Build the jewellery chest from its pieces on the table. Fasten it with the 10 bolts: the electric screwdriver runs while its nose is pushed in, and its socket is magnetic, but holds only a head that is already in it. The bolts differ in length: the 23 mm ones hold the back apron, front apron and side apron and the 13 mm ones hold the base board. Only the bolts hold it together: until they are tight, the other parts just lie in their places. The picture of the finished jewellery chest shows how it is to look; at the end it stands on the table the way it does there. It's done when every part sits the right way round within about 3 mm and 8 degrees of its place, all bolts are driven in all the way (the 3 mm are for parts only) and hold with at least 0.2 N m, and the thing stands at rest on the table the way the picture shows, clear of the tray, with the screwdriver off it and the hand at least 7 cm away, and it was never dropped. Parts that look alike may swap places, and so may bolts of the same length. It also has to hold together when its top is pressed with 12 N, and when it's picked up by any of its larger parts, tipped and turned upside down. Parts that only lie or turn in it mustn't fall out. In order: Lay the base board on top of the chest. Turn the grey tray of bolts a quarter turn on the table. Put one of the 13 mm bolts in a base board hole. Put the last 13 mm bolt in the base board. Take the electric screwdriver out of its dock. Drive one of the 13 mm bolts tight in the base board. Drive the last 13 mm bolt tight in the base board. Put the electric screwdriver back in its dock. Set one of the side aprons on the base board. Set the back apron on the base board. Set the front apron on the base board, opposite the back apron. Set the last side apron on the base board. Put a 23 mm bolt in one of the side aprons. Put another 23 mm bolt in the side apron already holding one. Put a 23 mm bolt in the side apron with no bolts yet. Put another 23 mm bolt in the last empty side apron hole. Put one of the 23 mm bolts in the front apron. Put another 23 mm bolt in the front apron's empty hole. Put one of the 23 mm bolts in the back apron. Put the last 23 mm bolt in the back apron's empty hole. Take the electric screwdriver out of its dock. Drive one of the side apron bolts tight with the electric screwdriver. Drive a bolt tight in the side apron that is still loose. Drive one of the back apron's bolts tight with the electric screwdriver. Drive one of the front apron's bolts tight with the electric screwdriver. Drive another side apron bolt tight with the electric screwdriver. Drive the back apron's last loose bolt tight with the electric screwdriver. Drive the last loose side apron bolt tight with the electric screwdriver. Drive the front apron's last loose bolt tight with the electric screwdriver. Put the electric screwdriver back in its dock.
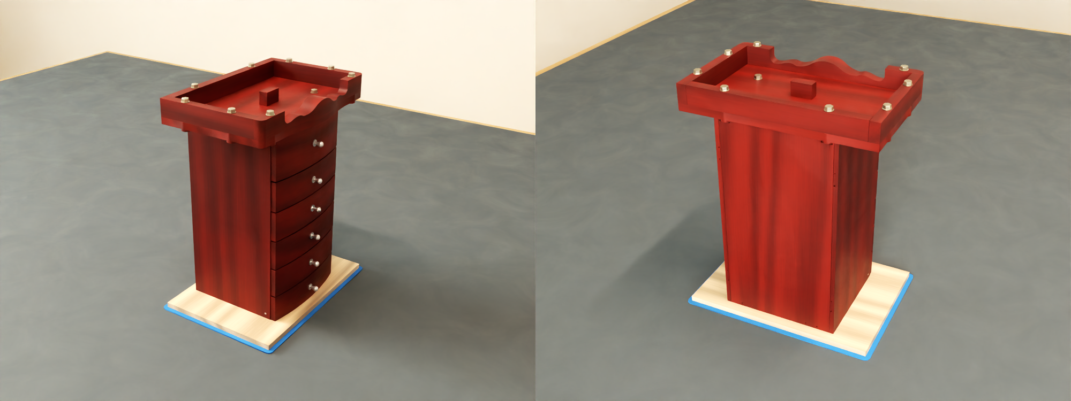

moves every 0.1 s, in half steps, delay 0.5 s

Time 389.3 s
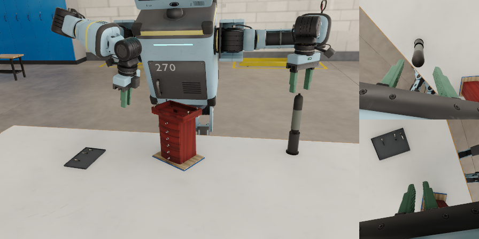C523 R442592507487598515537491593017e388518540 L603580500500600500412500452062e639544566

R433552515489496461500 Le501492501
R434554513489496461500
R438556515489498461500
R440562519491498462500
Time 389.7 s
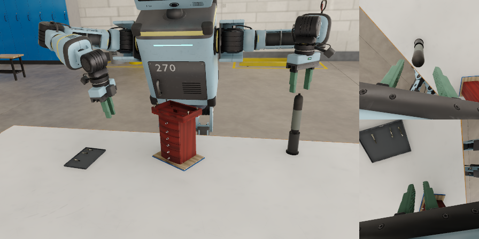C523 R427603511516598509531487594022e365531559 L603580500500600500412500452062e639544566

R444554514487498464500
R454552512489498471505
R468550509493498478500
R485540502497498489497
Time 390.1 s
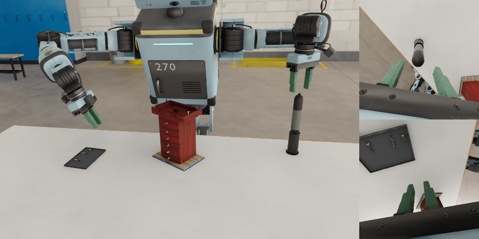C523 R412615514545589502524486596020e354542578 L603580500499600500412499452062e639543566

R497530497
R501516499500500500500
hold
hold
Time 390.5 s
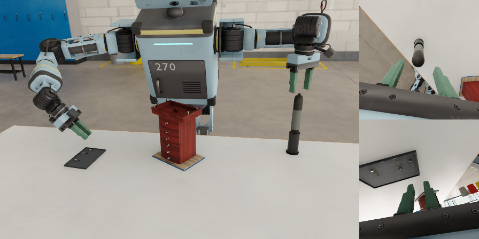C523 R400628517567574496520487597025e352552587 L603580500500600500412500452062e639543566

hold
hold
hold
R500502500
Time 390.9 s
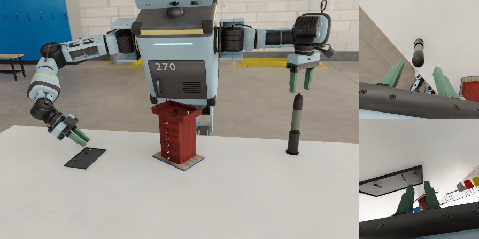C523 R398634517571570495518488598022e353555585 L603580500500600500412500452062e639543566

hold
hold
hold
hold
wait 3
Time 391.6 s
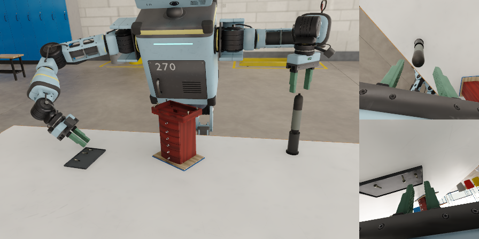C523 R398635517571570495518488598022e353555585 L603580500500600500412500452062e639543566

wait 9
R501502499500500500493
R504514498500498500500
R508522497500496500491
R507520498
R504512498
R503508500
R500506500
R500506500
R500506500
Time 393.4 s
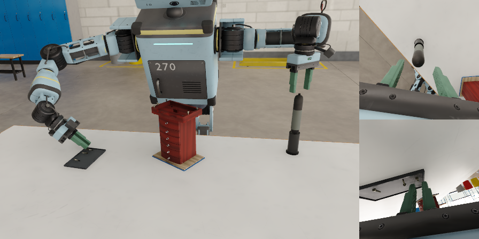C523 R399638517571570497517488598013e353557583 L603580500500600500412500452062e639543566

hold
hold
R500500500500500500487
hold
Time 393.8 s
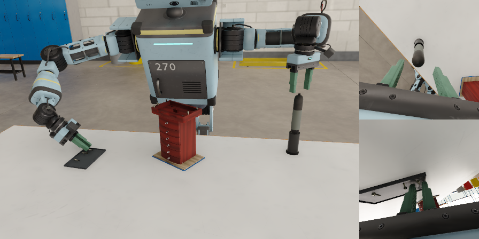C523 R400640517571570497517488598013e354558582 L603580500500600500412500452062e639543566

hold
hold
hold
hold
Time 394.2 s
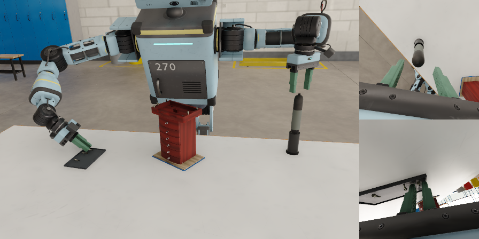C523 R400640517571570497517488598013e354558582 L603580500500600500412500452062e639543566

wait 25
R499488501
R500474500
R506464497493496502500
R517460493486488504500
R530456487475480504500
R543452482466474505500
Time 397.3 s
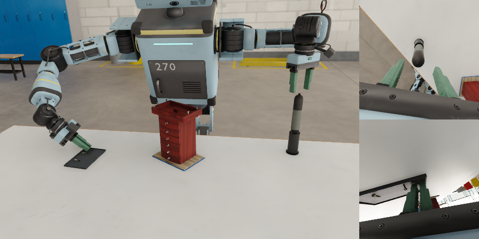C523 R400640517571570497517488598006e354558582 L603580500500600500412500452062e639543566

R551450479462470506500
R555450477461468508500
R560452476459466509500e502482483
R561454477459466509500
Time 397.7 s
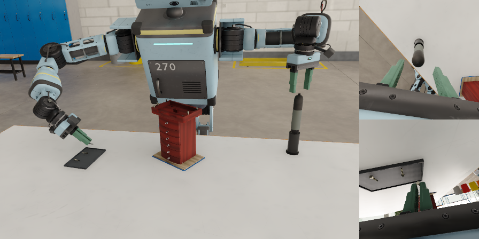C523 R402632516570571495511496599006e353555584 L603580500500600500412500452062e639543566

R561454477459466509500
R558454477461466511500
R560456476461466511500
R560460476461466511500
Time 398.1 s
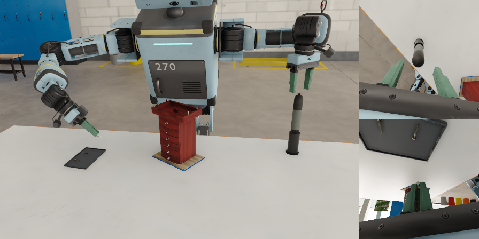C523 R414621511568573490487525596006e353553584 L603580500500600500412500452062e639543566

R559460473461466513500
R557458473461466513500e518478457
R558458474461466513500
R561458474463466515500
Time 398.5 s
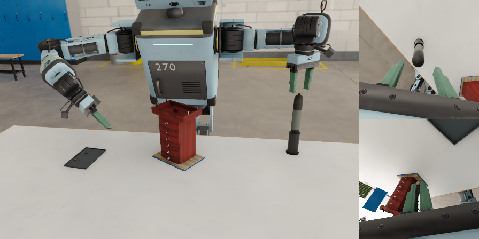C523 R427611506565574485460550577006e354550579 L603580500500600500412500452062e639543566

R562460473464466516500
R562460470463464518500
R562462473463464518500
R561462474464466516500e536474451
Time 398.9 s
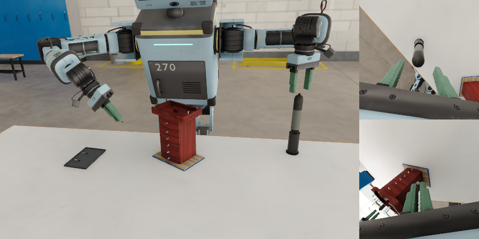C523 R440602500563575479438564546006e357547571 L603580500500600500412500452062e639543566

R562464475466466517500
R565466475464464519500
R568468475464464519500
R567472474466466520500
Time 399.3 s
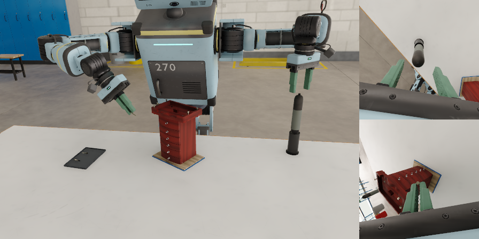C523 R454593494559577474422563508006e363543560 L603580500500600500412500452062e639543566

R567476474466466520500e557470455
R568480475464466522500
R567488477467466522500
R562494475471468520500
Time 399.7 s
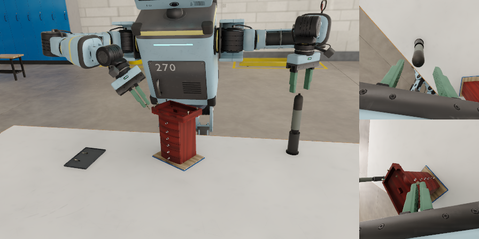C523 R468585488556577469418548470006e372537549 L603580500500600500412500452062e639544566

R548504479477476517500
R535516485484482512500
R518524492490490505500
R506528497496496502500
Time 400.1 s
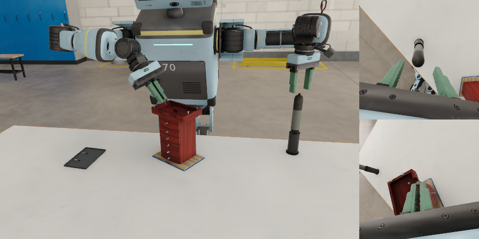C523 R484580483553577463424523439006e384531539 L603580500500600500412500452062e639544566

R500520500
R499508501
hold
hold
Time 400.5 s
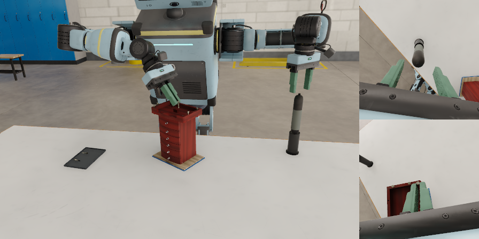C523 R494582479551577461435504424006e395530532 L603580500500600500412500452062e639544566

R499500499
hold
hold
hold
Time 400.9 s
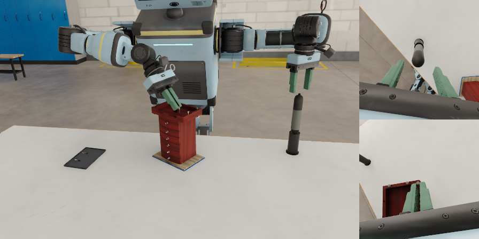C523 R494585479551576460436503423006e396532531 L603580500500600500412500452062e639544566

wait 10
R501504501
R503508503
R503510503
R501508501
R501506501
R500506500
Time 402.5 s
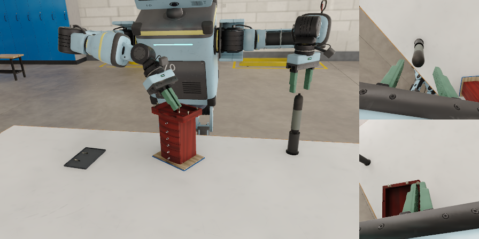C523 R494585478551576460436503423006e396533531 L603580500500600500412500452062e639544566

R500504500
R503502500
hold
R500500503
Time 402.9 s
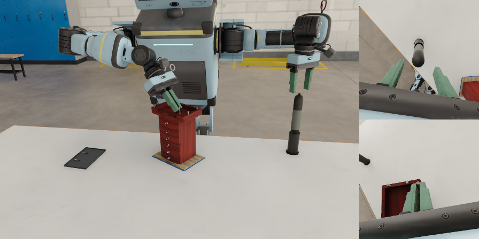C523 R494587479551576460436503424006e396533531 L603580500500600500412500452062e639544566

R497500503
R496498499
hold
R503500497
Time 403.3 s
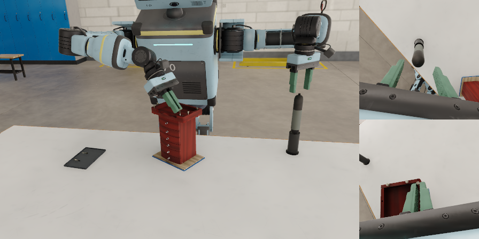C523 R494588479551576460436503423006e396534531 L603580500500600500412500452062e639544566

hold
hold
hold
R499502501
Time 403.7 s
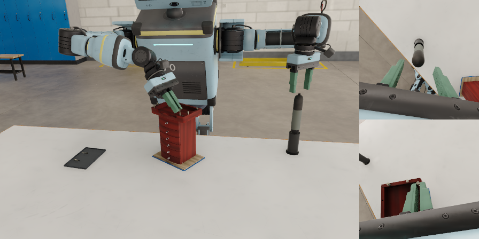C523 R494588479551576460436503423006e396534531 L603580500500600500412500452062e639544566

hold
R500502500
hold
hold
hold
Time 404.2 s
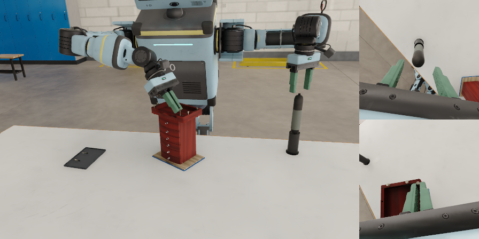C523 R494588479551576460436503424006e396534531 L603580500500600500412500452062e639544566

hold
hold
R500502500
hold
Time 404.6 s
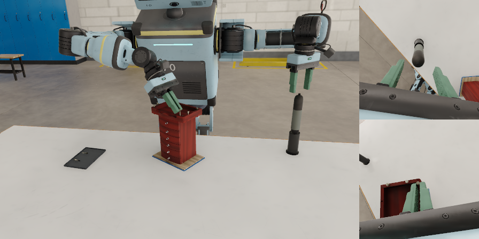C523 R494588479551576460436503423006e396534531 L603580500500600500412500452062e639544566

R500502500
R500502500
R501504501
hold
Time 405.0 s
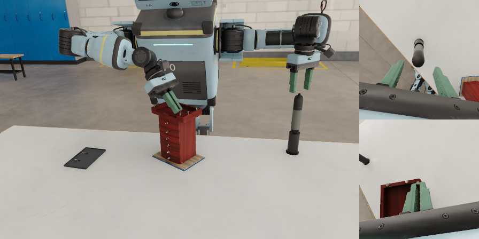C523 R494588479551576460436503423006e396534531 L603580500500600500412500452062e639544566

R500502500
hold
R500502500
hold
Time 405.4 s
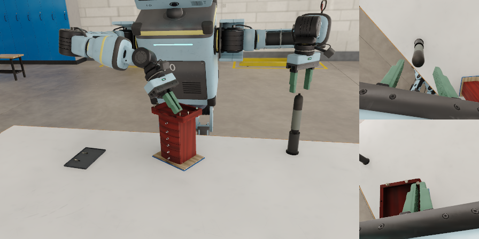C523 R494589479551576460436503423006e396535531 L603580500500600500412500452062e639544566

hold
hold
hold
hold
